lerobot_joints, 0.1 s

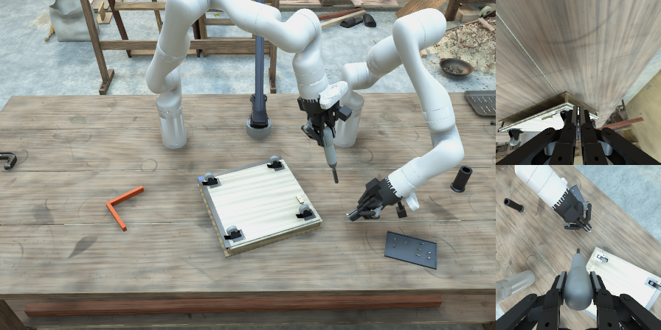R joints 37 35 -21 57 2 75 -8, 442 163 1100, 2 31 -95, 70 -68 -21, 34. L joints -7 44 16 102 -56 66 -20, 522 271 862, 4 -65 -76, 97 -14 17, 2. Camera 1311 -56 1812, -73 1 -69, 1 100 0
{"right_j1.pos": 36.6, "right_j2.pos": 35.1, "right_j3.pos": -20.7, "right_j4.pos": 56.6, "right_j5.pos": 1.7, "right_j6.pos": 74.9, "right_j7.pos": -7.8, "right_grip.pos": 40, "left_j1.pos": -7.2, "left_j2.pos": 43.6, "left_j3.pos": 15.7, "left_j4.pos": 101.7, "left_j5.pos": -56.5, "left_j6.pos": 65.7, "left_j7.pos": -19.8, "left_grip.pos": 2}

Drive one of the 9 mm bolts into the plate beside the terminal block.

{"right_j1.pos": 38.3, "right_j2.pos": 36.5, "right_j3.pos": -19.7, "right_j4.pos": 53.8, "right_j5.pos": 2.8, "right_j6.pos": 76.8, "right_j7.pos": -9.7, "right_grip.pos": 29, "left_j1.pos": -8.2, "left_j2.pos": 46.1, "left_j3.pos": 14.9, "left_j4.pos": 101.4, "left_j5.pos": -58.4, "left_j6.pos": 69.6, "left_j7.pos": -25.7, "left_grip.pos": 0}
